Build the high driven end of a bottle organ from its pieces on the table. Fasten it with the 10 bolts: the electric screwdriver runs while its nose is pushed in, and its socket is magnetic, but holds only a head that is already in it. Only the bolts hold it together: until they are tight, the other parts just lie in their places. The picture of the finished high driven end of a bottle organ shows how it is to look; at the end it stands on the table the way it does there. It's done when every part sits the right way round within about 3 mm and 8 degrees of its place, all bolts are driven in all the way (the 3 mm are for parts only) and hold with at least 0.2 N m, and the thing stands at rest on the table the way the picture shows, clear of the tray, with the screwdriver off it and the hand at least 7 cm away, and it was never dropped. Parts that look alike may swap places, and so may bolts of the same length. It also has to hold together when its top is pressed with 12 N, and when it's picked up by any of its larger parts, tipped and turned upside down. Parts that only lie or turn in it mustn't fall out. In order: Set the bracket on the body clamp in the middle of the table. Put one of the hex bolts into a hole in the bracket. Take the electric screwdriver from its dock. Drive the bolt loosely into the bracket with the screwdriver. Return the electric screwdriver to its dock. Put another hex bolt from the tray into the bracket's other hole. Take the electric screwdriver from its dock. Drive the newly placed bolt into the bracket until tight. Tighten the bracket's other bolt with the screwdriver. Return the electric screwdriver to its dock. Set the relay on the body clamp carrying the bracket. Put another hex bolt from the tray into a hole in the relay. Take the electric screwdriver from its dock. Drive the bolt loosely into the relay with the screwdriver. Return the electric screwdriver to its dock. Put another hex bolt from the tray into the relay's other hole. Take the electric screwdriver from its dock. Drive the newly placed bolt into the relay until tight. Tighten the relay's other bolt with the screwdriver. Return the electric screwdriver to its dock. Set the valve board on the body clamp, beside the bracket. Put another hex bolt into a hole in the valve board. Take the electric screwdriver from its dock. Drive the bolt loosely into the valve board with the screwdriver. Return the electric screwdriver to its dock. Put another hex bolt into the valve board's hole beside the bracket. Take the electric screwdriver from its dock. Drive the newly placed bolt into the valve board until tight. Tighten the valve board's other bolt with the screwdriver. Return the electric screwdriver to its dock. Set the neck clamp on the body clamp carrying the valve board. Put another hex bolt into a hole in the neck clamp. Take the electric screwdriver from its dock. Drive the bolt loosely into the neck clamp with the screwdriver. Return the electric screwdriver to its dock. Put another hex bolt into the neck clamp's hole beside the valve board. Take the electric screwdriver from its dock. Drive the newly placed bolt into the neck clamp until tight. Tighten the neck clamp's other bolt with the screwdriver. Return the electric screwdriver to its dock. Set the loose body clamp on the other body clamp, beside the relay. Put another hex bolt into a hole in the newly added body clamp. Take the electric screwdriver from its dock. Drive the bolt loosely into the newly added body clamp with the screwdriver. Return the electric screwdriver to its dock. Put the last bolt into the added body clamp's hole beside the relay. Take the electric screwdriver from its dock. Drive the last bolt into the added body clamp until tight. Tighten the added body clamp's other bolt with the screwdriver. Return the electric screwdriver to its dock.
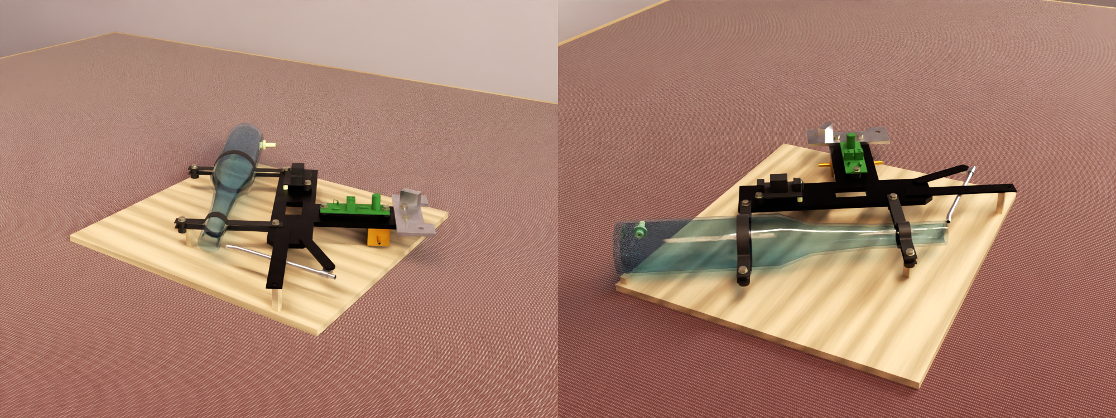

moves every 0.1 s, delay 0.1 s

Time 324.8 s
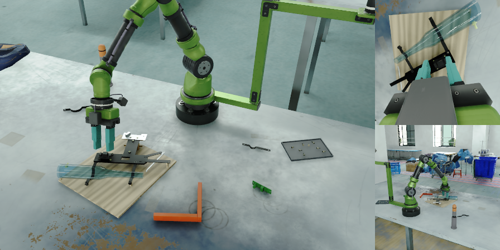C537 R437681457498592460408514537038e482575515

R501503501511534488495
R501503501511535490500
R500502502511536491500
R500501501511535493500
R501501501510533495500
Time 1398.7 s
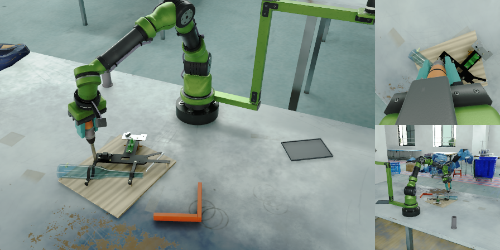C537 R427663456478595523570499572035e497582490

hold
R500504500
hold
R500504500
hold
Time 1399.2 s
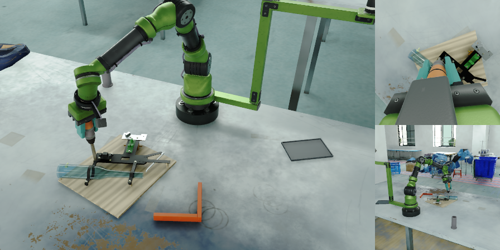C537 R427663456478595523570499572035e497582490

hold
hold
hold
hold
hold
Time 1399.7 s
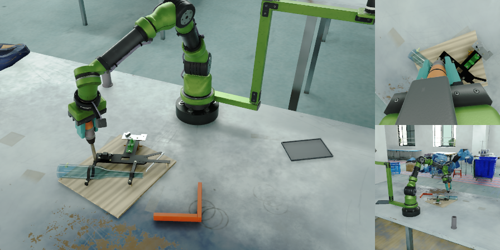C537 R427663456478595523570499572035e497582490

hold
hold
hold
hold
hold
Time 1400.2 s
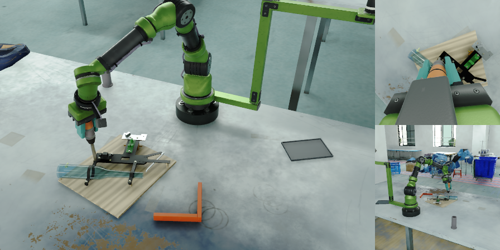C537 R427663456478595523570499572035e497582490

hold
Re503502496
hold
R500502500
R500500500
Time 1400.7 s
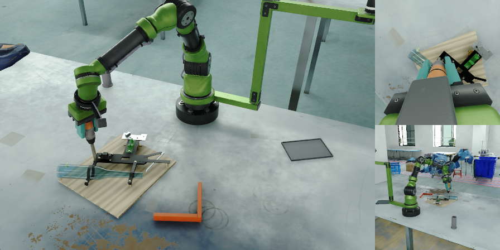C537 R427663456478595523570499572035e497582489

R500499500500499500500
R500499500500496500500
R500500500500496500500
R500499500
R500498500500499500500
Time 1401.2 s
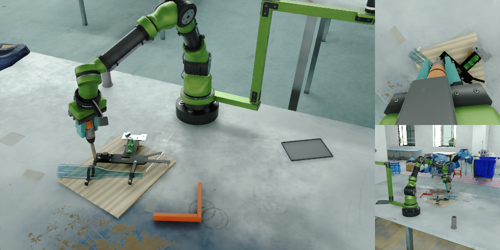C537 R427663456477595522567499574035e498582490

R500497500
R500496500
hold
hold
hold
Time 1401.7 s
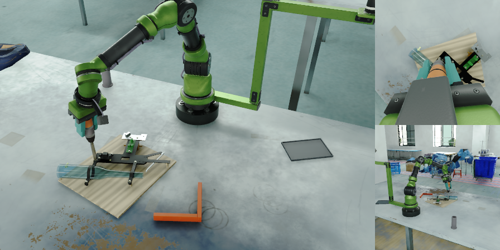C537 R427662456477595522566499575035e498581490

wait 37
R500494499
R500486499
R500483494500497500500
R499485487500494500500
R498490478500490500500
R496496471499486500500
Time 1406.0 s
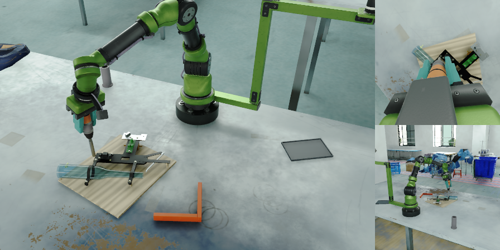C537 R427657454476595521564499577035e498581491

R496499468499484500500
R497499468499485500500
R497499470500486501500
R498499474500488501500
R498498481499491500500
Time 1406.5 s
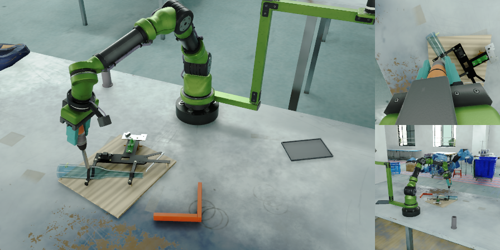C537 R426655437471595513540500592035e495586485

R499499487499493500500
R499499492
hold
hold
hold
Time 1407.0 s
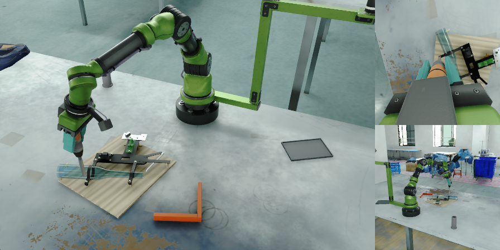C537 R425655431470595509530500595035e494588483

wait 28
R500503500
R500509500
R500513500
R500511500
R501508501
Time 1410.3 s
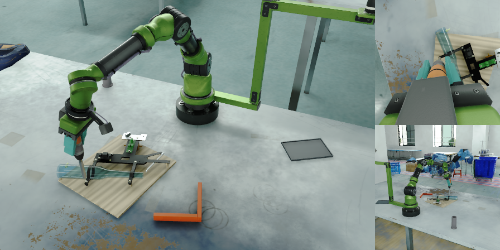C537 R425658431470595509531500595035e494589482

R501505500
R500502500
hold
hold
hold
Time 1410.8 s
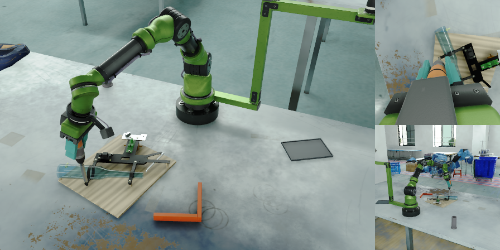C537 R425661431470595509531500595035e494589482

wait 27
R500500500
R500501500
R500502500
R500502500
R501502500
R501503500
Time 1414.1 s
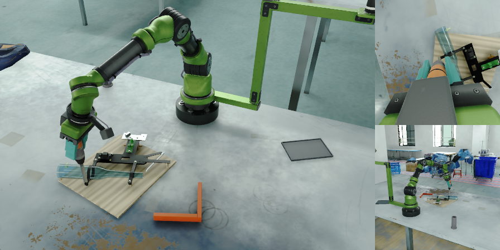C537 R425662431470595509530500595035e494589482

R501504500
R500505500
R500506500
R500506500
R501506500
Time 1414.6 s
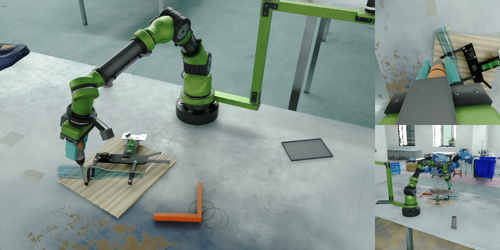C537 R425662431470595509530500595035e494589482

R501506499
hold
hold
hold
R500504500
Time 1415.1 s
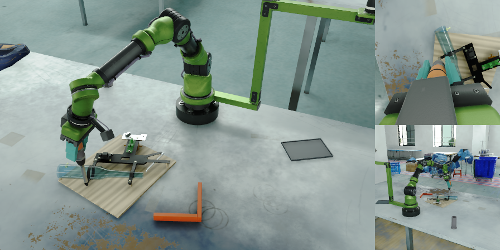C537 R425663431470595510530500595035e493590481

hold
R500505500
R500505500500500500500
hold
hold
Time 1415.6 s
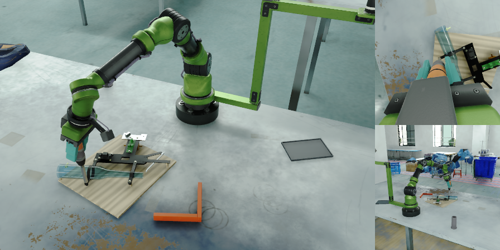C537 R425663431470595510530500595035e493590481

hold
hold
hold
hold
hold
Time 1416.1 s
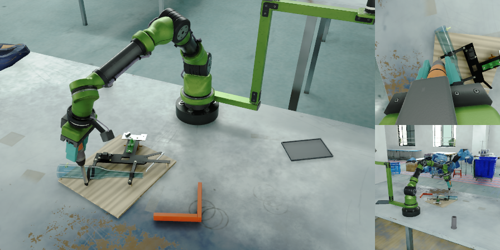C537 R425663431470595510530500595035e493590481

hold
hold
hold
hold
hold
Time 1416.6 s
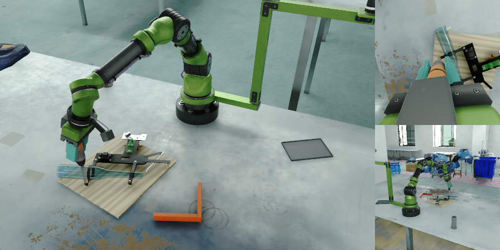C537 R425663431470595509530500595035e493590481

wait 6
R500503500
R500501500
R500499500500499500500
R500499500500496500500
R500500500500495500500
R500499500
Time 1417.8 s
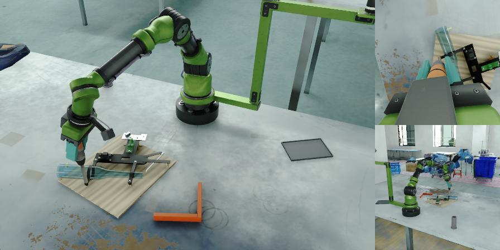C537 R425663431470595509528500596035e493589482

R500498500500499500500
R500497500
R500496500
hold
hold
hold
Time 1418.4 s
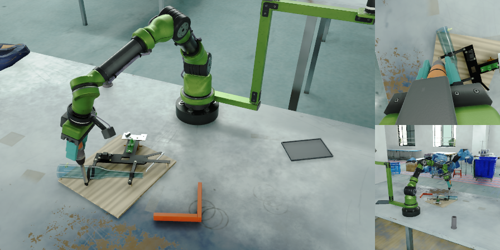C537 R425662431469595508525500597035e493589483

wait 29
R500494500
R500485501
R500479509
R499478521500501500500
R498479534500502500500
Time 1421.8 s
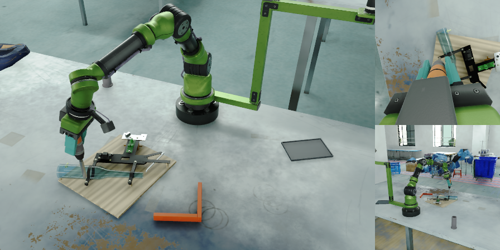C537 R425657432469595508525500597035e494587485

R498481544500502499500
R497484548500502499500
R494486549501502500500
R495486550501503500500
R496486550
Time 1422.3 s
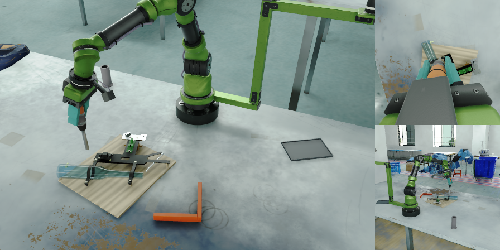C537 R423647454470595508528500596035e498576500

R497487550500502500500
R497488549500503500500
R497490550
R495492552501502499500
R495492552501502500500
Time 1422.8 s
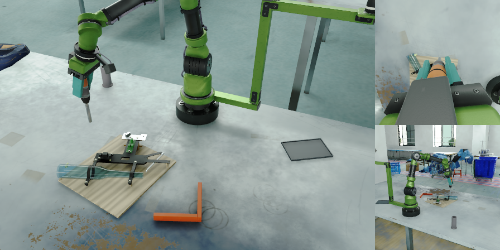C537 R421641481470595509532501595035e501569517

R495491552500503500500
R496493551500503500500
R497495551
R497496552501502500500
R497496553500503500500
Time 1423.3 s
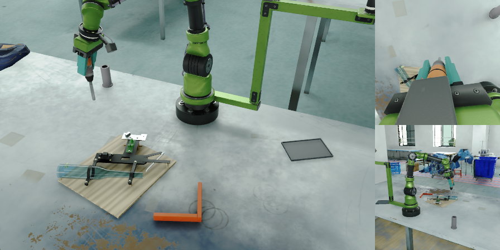C537 R418638509471595511536501593035e505567531

R496497553500503500500
R496498552
R496498551501502500500
R497498550500503500500
R497499551500503500500
